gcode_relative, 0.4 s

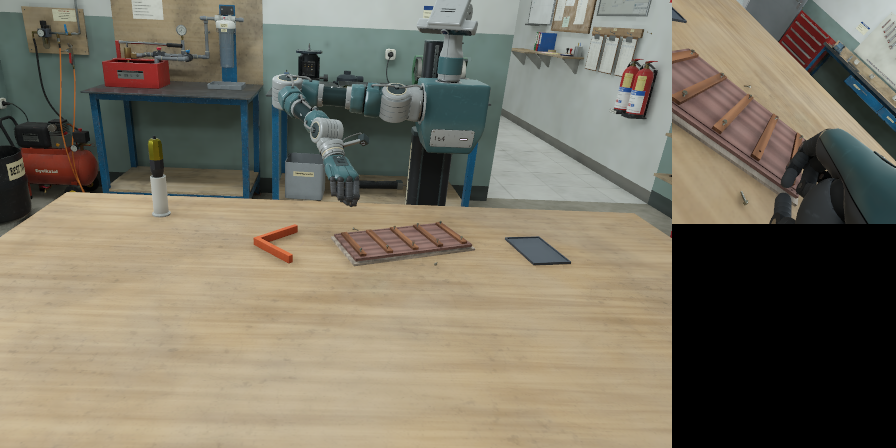R 454 -312 62, 19 8 -98, 91 35 21, 0, tips 17 36 106, 19 58 108, 6 43 74, -10 40 66, -22 39 59. Base. Camera 1686 -368 527, -92 2 -38, 0 100 4

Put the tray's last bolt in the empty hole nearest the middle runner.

G91 G1 X-1.3 Y3.4 Z-6.0 A2.5 B5.5 C-18.4 S0.0
